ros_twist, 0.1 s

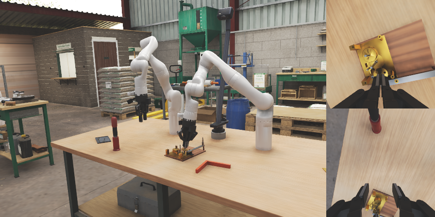R 480 -251 974, 0 0 -100, -95 -31 0, 52. L 420 17 839, 11 -15 -98, -90 41 -16, 3. Camera 1568 829 1297, -75 -63 -18, -64 77 -5

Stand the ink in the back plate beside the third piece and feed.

right_twist: {linear: {x: 0.000, y: 0.000, z: 0.000}, angular: {x: 0.00, y: 0.00, z: 0.00}}
right_gripper: {position: 0.052}
left_twist: {linear: {x: 0.005, y: -0.001, z: -0.006}, angular: {x: 0.00, y: 0.00, z: -0.05}}
left_gripper: {position: 0.000}
